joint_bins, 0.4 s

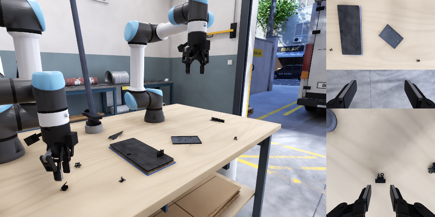R joints -1 4 131 136 89 -45, 473 -289 70, 1 2 -100, -70 72 0, 37. L joints 7 5 83 88 90 7, 571 226 361, 0 0 -100, 0 100 0, 85. Camera 1067 -408 379, -72 66 -22, 67 74 0

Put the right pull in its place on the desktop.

127 138 132 142 128 127 110 128 128 128 128 128 128 255
